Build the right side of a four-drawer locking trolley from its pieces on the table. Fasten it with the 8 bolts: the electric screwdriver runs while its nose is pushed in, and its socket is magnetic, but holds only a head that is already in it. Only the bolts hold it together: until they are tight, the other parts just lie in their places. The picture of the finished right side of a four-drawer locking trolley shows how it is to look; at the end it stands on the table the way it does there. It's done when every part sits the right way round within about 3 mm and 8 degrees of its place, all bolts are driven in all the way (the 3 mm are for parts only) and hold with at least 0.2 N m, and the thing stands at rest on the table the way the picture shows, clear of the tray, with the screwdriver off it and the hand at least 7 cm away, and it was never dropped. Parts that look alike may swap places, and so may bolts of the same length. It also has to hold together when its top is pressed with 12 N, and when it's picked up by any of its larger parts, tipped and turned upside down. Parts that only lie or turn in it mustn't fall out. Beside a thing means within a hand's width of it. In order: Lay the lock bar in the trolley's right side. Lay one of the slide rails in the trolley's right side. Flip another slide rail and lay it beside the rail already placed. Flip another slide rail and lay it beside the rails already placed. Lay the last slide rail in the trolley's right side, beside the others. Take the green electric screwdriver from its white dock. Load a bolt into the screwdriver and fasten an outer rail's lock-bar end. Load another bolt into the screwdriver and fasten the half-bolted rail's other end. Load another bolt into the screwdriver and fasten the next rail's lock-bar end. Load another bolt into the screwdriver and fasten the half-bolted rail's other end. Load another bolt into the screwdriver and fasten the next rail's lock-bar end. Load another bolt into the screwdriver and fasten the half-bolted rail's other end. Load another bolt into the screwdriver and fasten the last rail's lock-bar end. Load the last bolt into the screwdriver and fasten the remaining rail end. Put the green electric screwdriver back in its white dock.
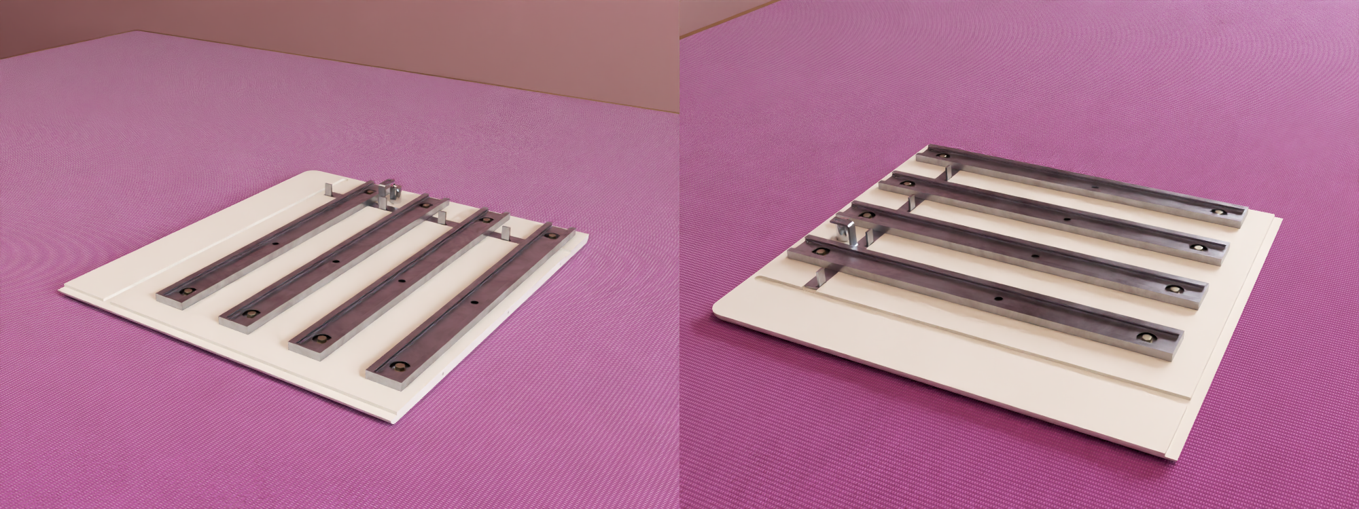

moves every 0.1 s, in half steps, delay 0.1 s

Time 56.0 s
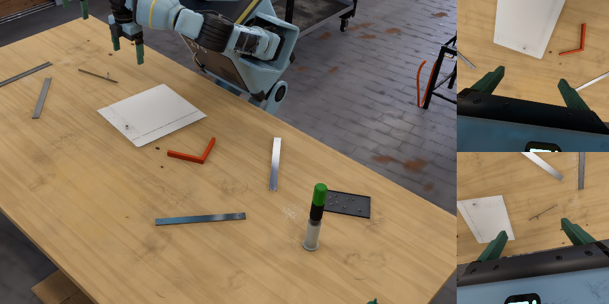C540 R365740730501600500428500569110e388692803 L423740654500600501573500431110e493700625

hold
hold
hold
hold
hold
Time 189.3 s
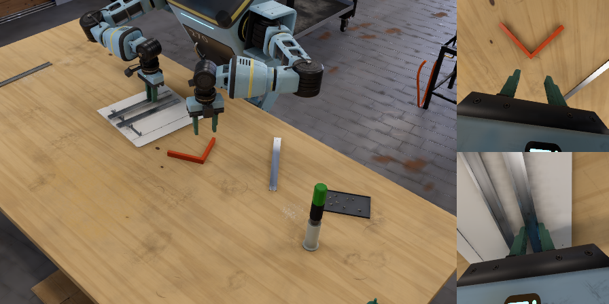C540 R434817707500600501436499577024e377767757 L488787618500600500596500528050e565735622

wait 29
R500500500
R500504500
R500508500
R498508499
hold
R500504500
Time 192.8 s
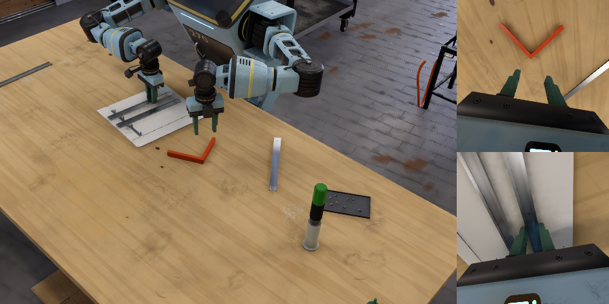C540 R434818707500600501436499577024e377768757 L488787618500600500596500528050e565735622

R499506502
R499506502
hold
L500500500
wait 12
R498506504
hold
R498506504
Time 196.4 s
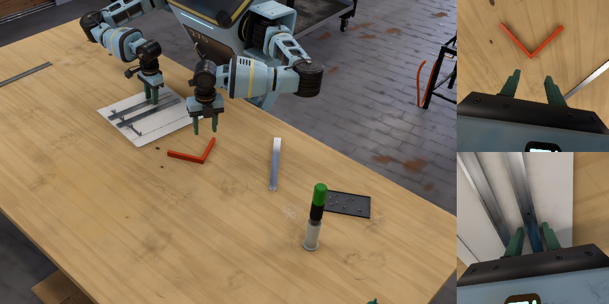C540 R434819707500600500436500577038e376768758 L488787618500600500596500528050e565735622

R500498500
R500492500
R500482500
R500472500
R500464500e494476490
R503454499
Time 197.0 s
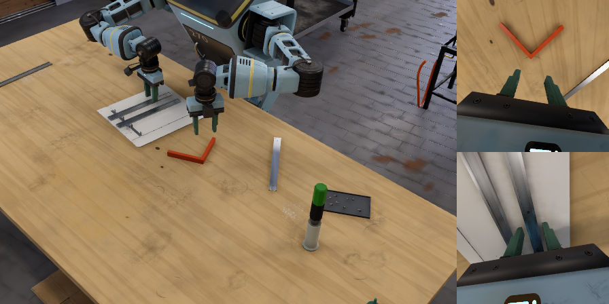C540 R434815707500600500436500577038e376765757 L488787618500600500596500528050e565735622

R503452499
R503460499
R500472500
R499482502
hold
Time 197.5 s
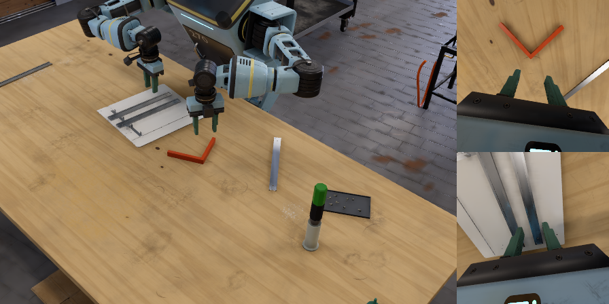C540 R434804707500600500436500577038e375760754 L488787618500600500596500528050e565735622

R500498500
hold
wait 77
L506502501
L517504502500502500504
L535506503500506500500
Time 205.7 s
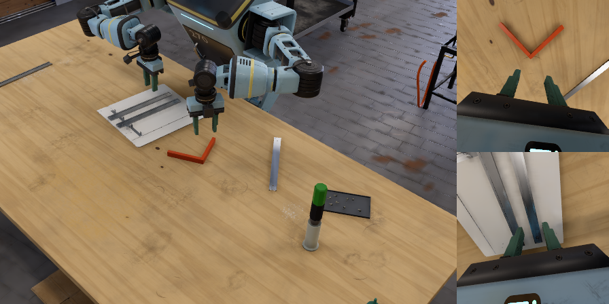C540 R434804707500600500436500577038e375760754 L489787619500600500596500528050e567736622

L553510503500512500500
L572514505500514500500
L588518504500516500500
L596520503500518500500
L597522504500520500500
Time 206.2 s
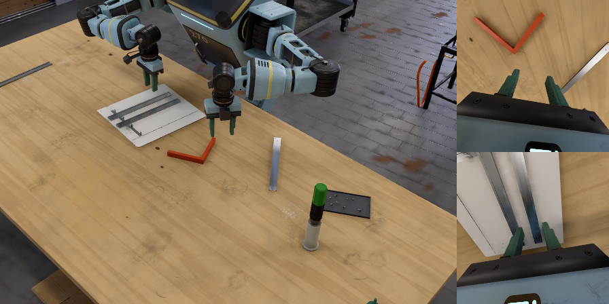C540 R434804707500600500436500577038e375760754 L508791620500600500599500516054e587739632

L598522503500520500500
L601522502500520500505
L603524503501520498500
L599526505501520498497e566510580
Re500496500 L586528505500518500500
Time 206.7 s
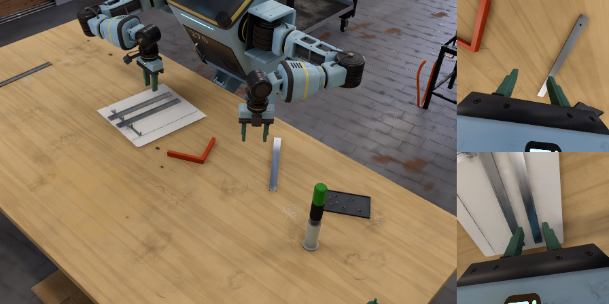C540 R434804707500600500436500577038e375760754 L535797621499600501600501497059e608741652

L568528504500514500500e539508559
R498498499e501494503 L546534502500508500500
L524544502501504498500e509508516
R499498497500500500500e501494503 L509542500
L502540501e497506496
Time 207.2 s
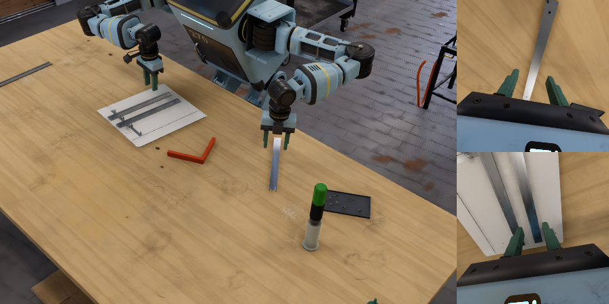C540 R434804707500600501436500577038e375760754 L548807622499600501599501488056e613741661

Re499494502 L500526500
L502518501e500510500
R498496499e500492504
L500504500e502506501
hold
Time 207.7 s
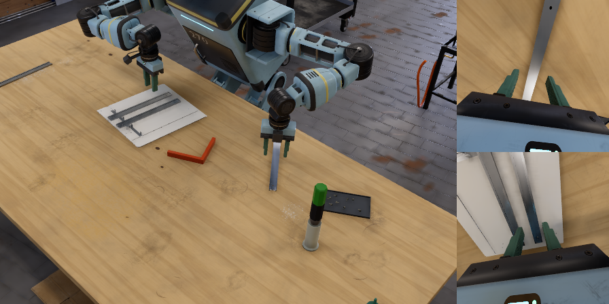C540 R434803707500600501436499577038e375759754 L548812622499600501599501488056e613741660

hold
hold
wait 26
L502502501500500500495
L502510501
L503520499498500499486
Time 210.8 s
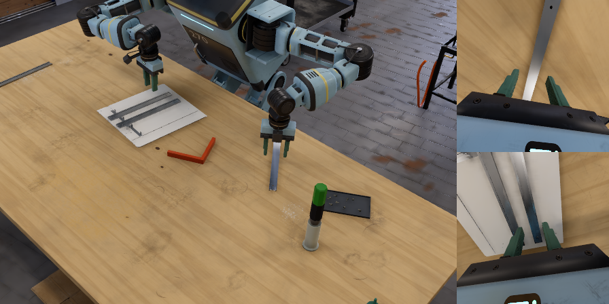C540 R434804707500600501436499577038e375760754 L548812622499600501599501488051e613742660

L503530499
L501532498
L501526498
L500518500
L502514501
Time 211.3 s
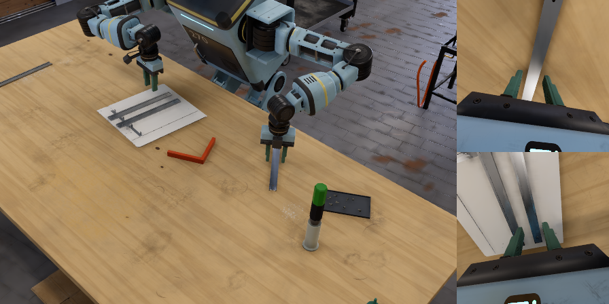C540 R434804707500600501436499577038e375760754 L549819621500600500599500488042e612742658

L500510500
hold
hold
L500500500500500500460
L500500500500500500460
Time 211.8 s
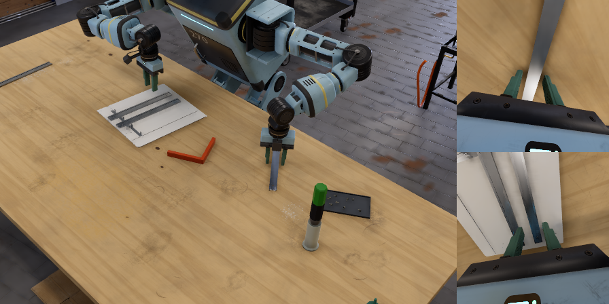C540 R434804707500600501436499577038e375760754 L549821621500600500599500488042e612742658

L500500500500500500461
L500500500
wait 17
L500498500
L499490502
L499478502
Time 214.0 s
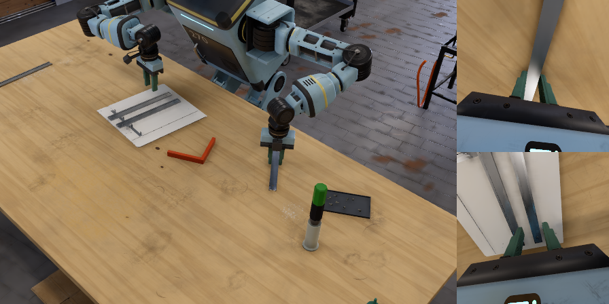C540 R434804707500600501436499577038e375760754 L549821621500600500599500488024e612741658

L500462500
L500452500e509506514
L499446502
L502450501
L502462501
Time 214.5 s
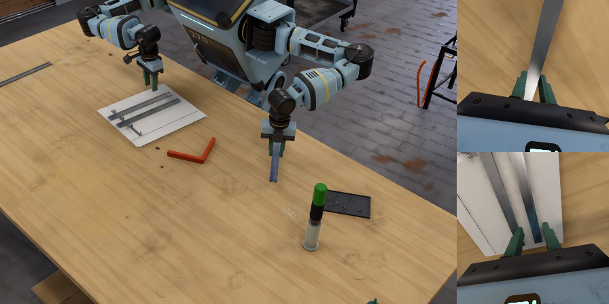C540 R434804707500600501436499577038e375760754 L549810622500600500599500488024e614742662

L500474500
L501484498
L499492497
hold
hold
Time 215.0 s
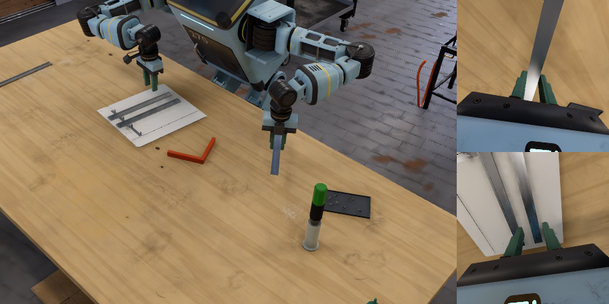C540 R434804707500600501436499577038e375760754 L549804621500600500599500488024e614742662

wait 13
B500499500
B500494500
B500485500
L498496504 B499478500
B499475500
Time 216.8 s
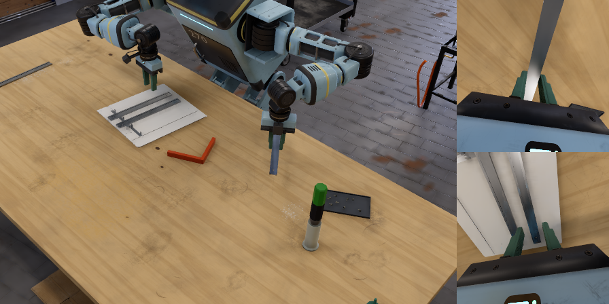C540 R432804710500600501436499577038e371760758 L546805624500600500599500488024e610742666

B499477500
B499485500
B500494500
hold
hold
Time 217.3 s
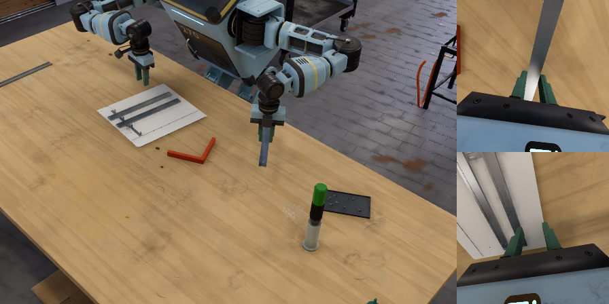C540 R425804716500600500436500577038e366760763 L540804631500600500599500488024e605742671

hold
hold
hold
hold
hold
hold
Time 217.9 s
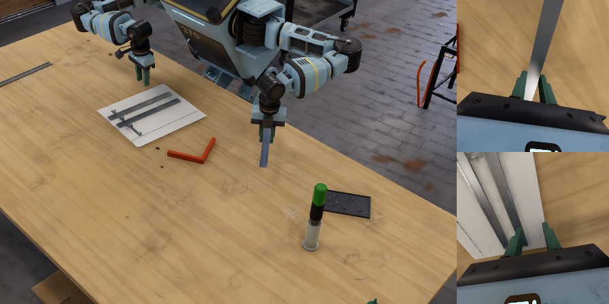C540 R426804716500600501436499577038e366760763 L540804630500600500599500488024e605742670

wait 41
L495498502
R496496498497500496500 L486494506502500505500
R494492494495498493500 L469488511503502511500
R490488493490496488500 L449480518504504518500
R488482489488496484504 L428474525506504523500
R484476487484494478500 L409470531509504530500
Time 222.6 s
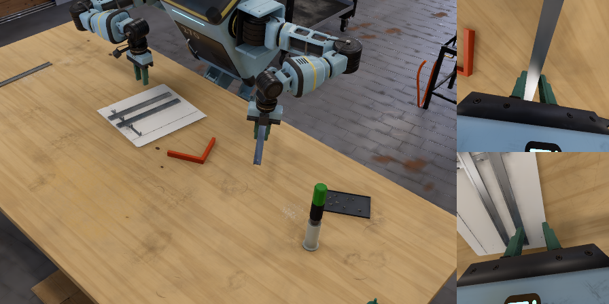C540 R424802714506600496435508575039e364760769 L532801633490599503599510487024e604742668

R482470483480492474500 L395468535511504535500e482508470
R476466481478492470500 L390468537510506537500
R474462481477490467500 L389466538510506537500
R472460480475490466500 L389464538511506535500
R474458481475490466500 L389462538511506535500
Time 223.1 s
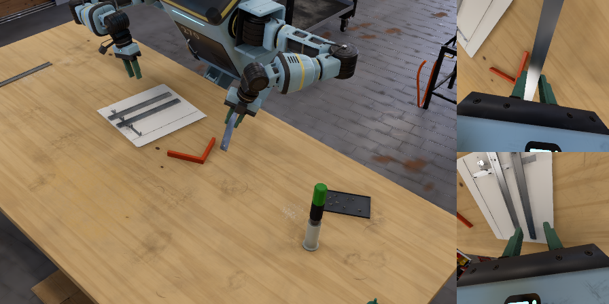C540 R418793710533592479435539566042e360762786 L504793642460591512590541485024e598742658

R475460482475492466500 L392460537510504537500
R475460482475492466504 L394460537510504537500
R475460482474490468500 L395462535510506537500
R474458481474490468500e505514525 L395462535510506537500
R472458480475490466500 L397462536510504537500
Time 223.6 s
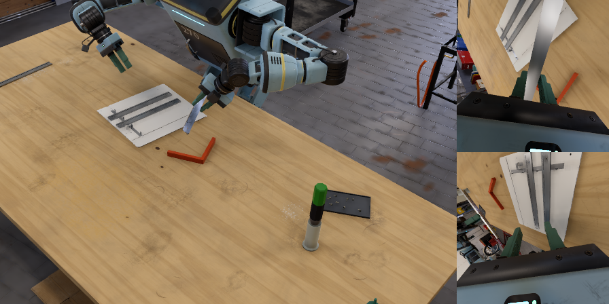C540 R412782705561570464448571547046e361766797 L475783652435572523571569485024e586741647

R469456481475490466500 L400460539510504537500e442492456
R471456482477490467500 L401460538510504537500
R473456483477492467500 L400458535510506537500
R474458484475492466500 L400458535510506537500e421500458
R478458486475490466504 L398456534510504537500
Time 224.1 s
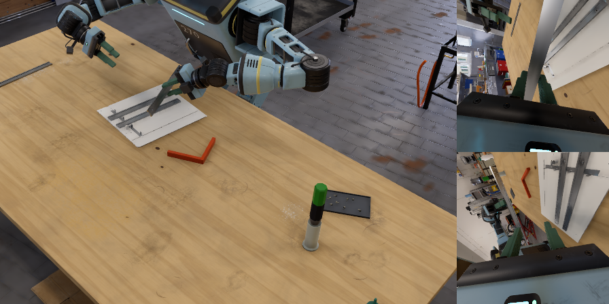C540 R404770700582538457470592525046e363773796 L448772662416545532544589490024e568740635

R482462488477490467500 L396456533510504537500
R486466488478492470500 L398460534511506535500e397498468
R491472491478492473500 L402462536511506535500e389472475
R497476489484494478500e512520477 L412464530508502532500
R504474484490496488500 L431468527506504526500
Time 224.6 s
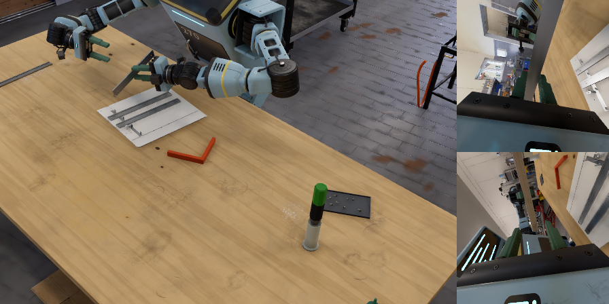C540 R400761696592504460497600504050e367782789 L421762672409513539514599498024e540737627

R515478481496498495503 L452476518503502520500
R528496481 L472494510502500513500
R534494484 L482490504502500508500
R533498486500502500495 L492496502
R527500487
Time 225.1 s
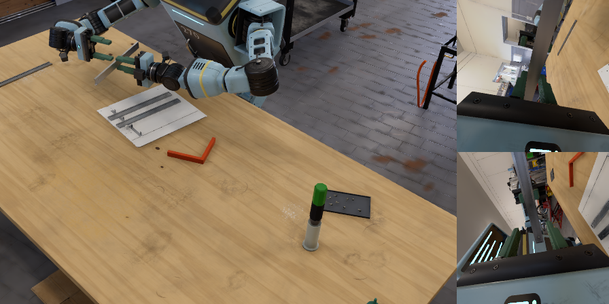C540 R405757692592500461500600501052e369782785 L411757675408500540501600501024e531738626

R521500491500500500500
R514500496
R508500498
hold
hold
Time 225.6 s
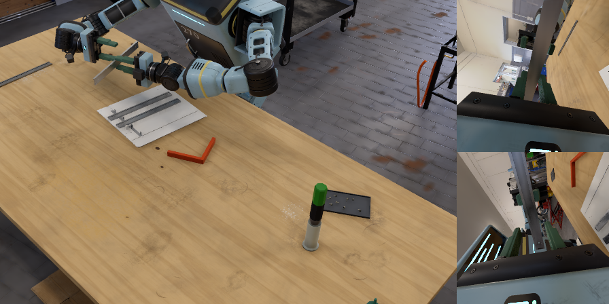C540 R410757690592500461501600501048e369783784 L411757675408500540500600501024e531738626

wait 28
R503500499500500500496
R509500496
R516502491500502500491
R522502489
R522502489
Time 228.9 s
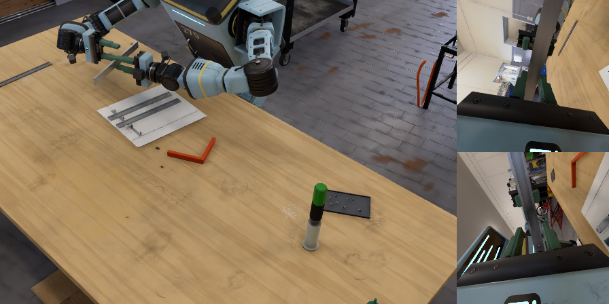C540 R413757688592500460500600501039e370783783 L411757675408500540500600501024e531738626

R518502492
R514502494
R511500497
R506498497
R504498497
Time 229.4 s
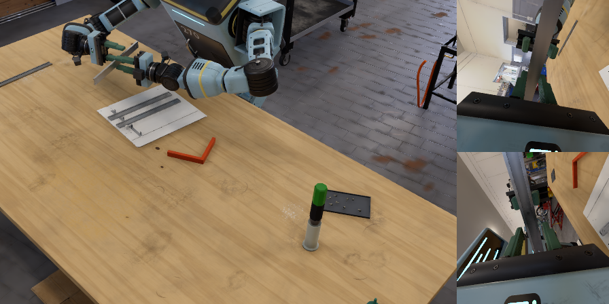C540 R416758687592500460500600501039e371784781 L411757675408500540500600501024e531738626

hold
hold
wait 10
R500500500499500502461
hold
R500500500500500500500
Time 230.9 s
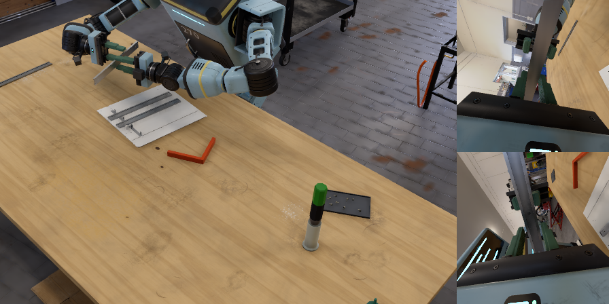C540 R416757687592500460500600500025e371784781 L411757675408500540500600501024e531738626

hold
hold
hold
hold
L500500500499500502500
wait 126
L500500500500500500518
hold
hold
hold
hold
hold
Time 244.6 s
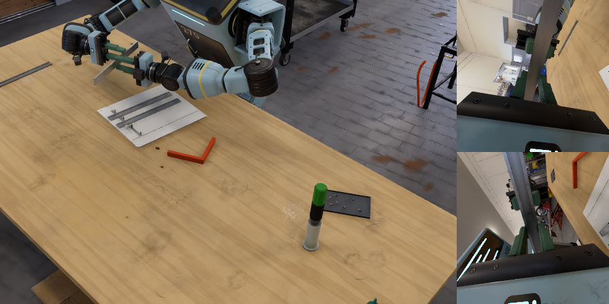C540 R416758687592500460500600501024e371784781 L411757675408500540500600501025e531738626

hold
hold
L503500499
L512500495
L524500488500500500504
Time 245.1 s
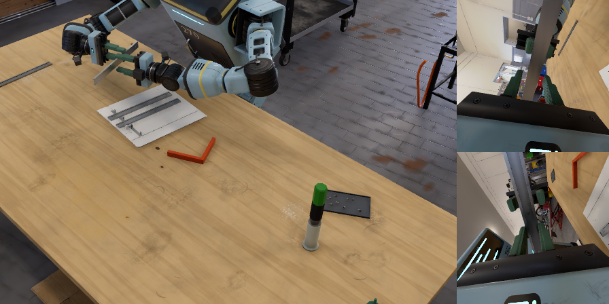C540 R416758687592500460500600501024e371784781 L412757674408500540500600501042e532739626

L543498482
L547498480
L529498488e537514504
R500500500 Le515530501
Re496496503 Le506534501
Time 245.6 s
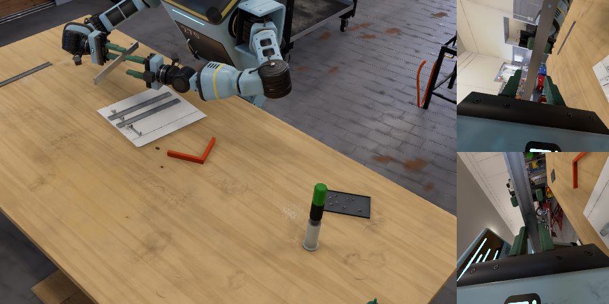C540 R417758687592500460500600501024e371784781 L420757671408500540500600501046e543742627

Le505530503
Le505526503
L503502499500500500504
L523506483502496496500
L551506464503492490500
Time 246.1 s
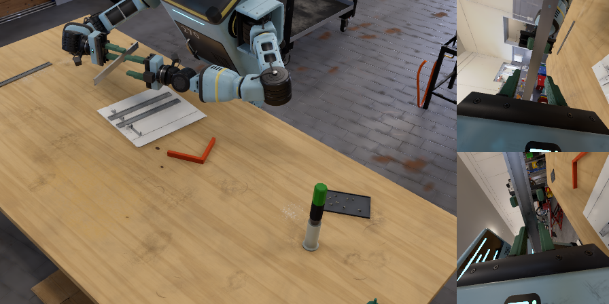C540 R416758687592500460500600501024e370783781 L421757670408501539501600501050e546746628

R496498503 L552510458508486481500
R490498506 L536512462511480474500
R481502510 L522518467512476468500
R465506520 L523522460514472462500e530522512
R457512529503502504500 L526522451515468458500
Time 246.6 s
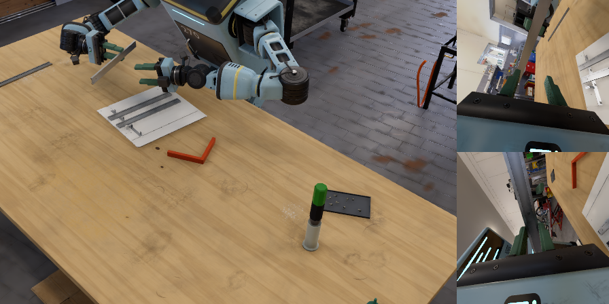C540 R412758689592500460500600501024e369783784 L432762659405522522525596514050e559748631

R472524528511504517500 L528522452516468457500
R495538522522508530500 L530524452517466455500
R514546521527510535500 L533524452517466455500
R522550523526510536500 L535524451516466457500
R522550523526508536500 L534522453516468457500
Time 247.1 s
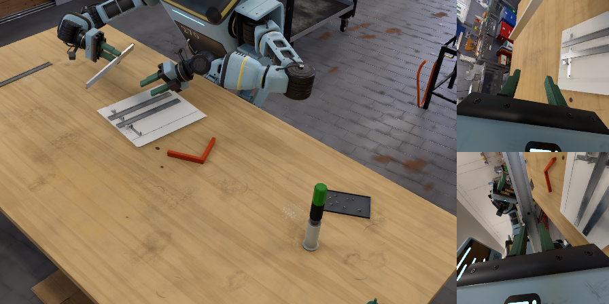C540 R411768696585530456476595520024e364775793 L440768646418557500552575540050e561743632

R520550522526508536500 L534522453516468457500
R519548524526510536500 L534522453517466455500
R519548524526510536500 L536522454517466455500
R516546525527510535500e488462493 L535520455515468456500
R516546525527510535500 L537522456515468456500
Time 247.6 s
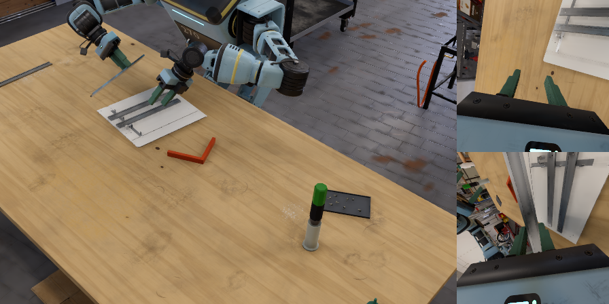C540 R416782702564567462450574546024e361766794 L450774634449586491560543567050e553739629

R515546526526508536500 L539520457517466455500e459478492
R517546527526508536500 L538518459516466457500
R517546527526508536500 L536516462515470458500
R516546529527510535500 L533518468514472462500e460484494
R515542526527510535500 L526510473511478472500
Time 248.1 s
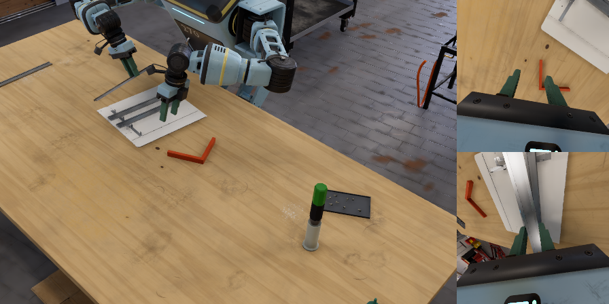C540 R420794710535591478436540565024e360760785 L459778623488599496548509587050e543734627

R514542528526510536500 L519506481507484479500
R514540528526508536500 L514504487506490485500
R511538526525508534500 L506502492503494490500
R510534519520506526500 L502502496
R509532514513504518500
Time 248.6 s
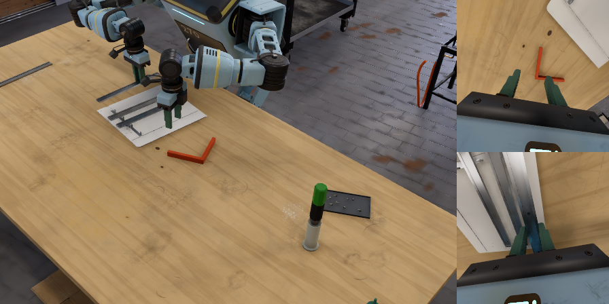C540 R424805716504600498434504575024e364759768 L463779620501600500540500592050e539733627

R506538510507502508500
R505544507e504518497
R503542504500500500500 L500500500
R501532498
R501520498
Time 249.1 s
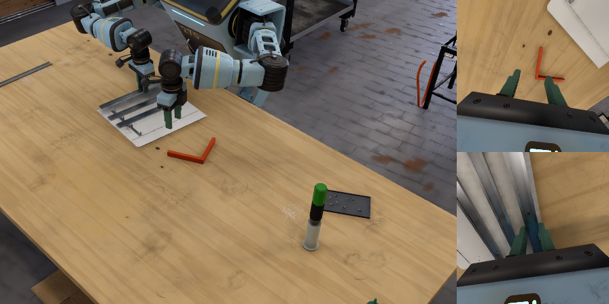C540 R425815718500600501435499576024e366764766 L463779620500600500540500592050e539734627

R502512501
hold
hold
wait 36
R500502500
R500506500499502502500
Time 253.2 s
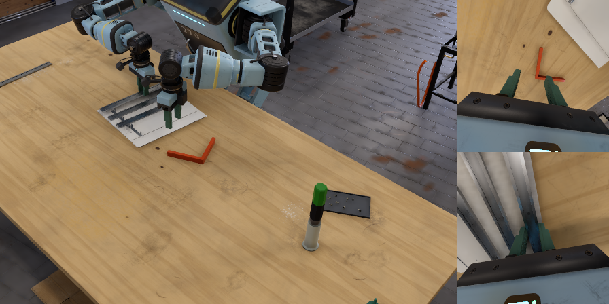C540 R425817718500600501435499576024e366765767 L463779620500600500540500592050e539734627

R500508500
R500506500
R500504500
R500506500
hold
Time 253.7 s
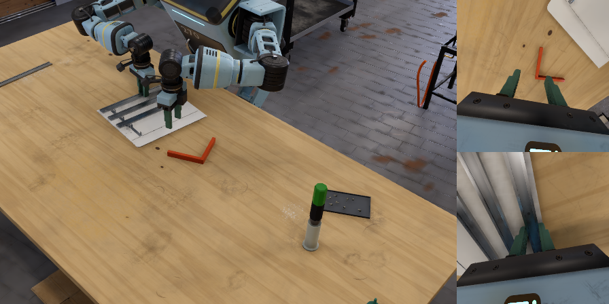C540 R425819718499600501436499577024e366766767 L463779620500600500540500592050e539734627

R500504500
R500504500
hold
R500504500500500500500
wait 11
R502502501
R502500501500500500514
hold
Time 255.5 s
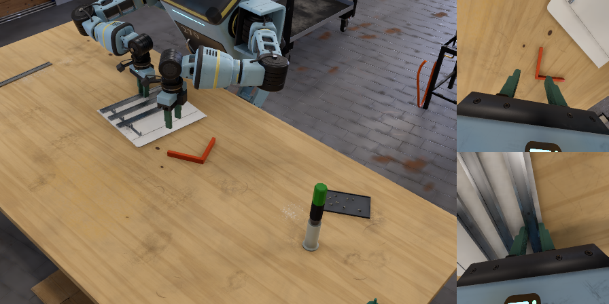C540 R425819718499600500436499576032e366766767 L463779620500600500540500592050e539734627

R500500500
hold
R500498500
R500492500
R500482500
R500472500
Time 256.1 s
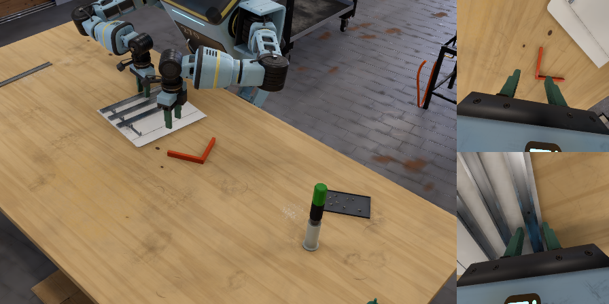C540 R425817718499600500436499576038e366765767 L463779620500600500540500592050e539734627

R500464500
R500454500
R500450500
R500458500
R499472502
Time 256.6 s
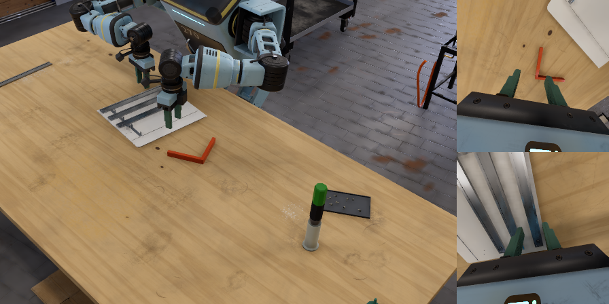C540 R425806718499600500436499576038e365759765 L463779620500600500540500592050e539734627

R500486500
R500494500
hold
hold
hold
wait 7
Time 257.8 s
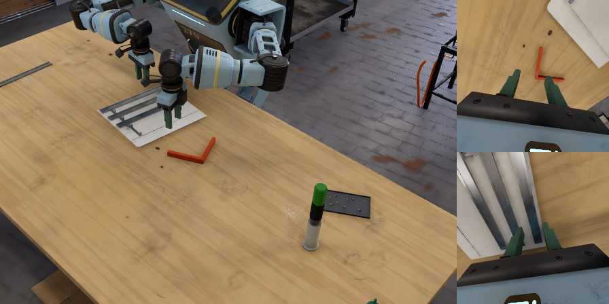C540 R425804718499600500436499577038e365758765 L463779620500600500540500592050e539734627

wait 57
R497498501
R489498503e493490512
R476500507500500500504
R458500514500498500500
R440500520
R421498526500498500500
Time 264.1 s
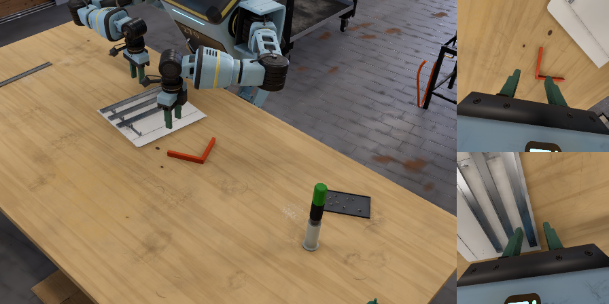C540 R416804721499600500435499576042e362756774 L463780620500600500540500592050e539734627

R409498531500496500500
R403496532
R403496532500498500505
R402496531500496500500
R402498531500496500503
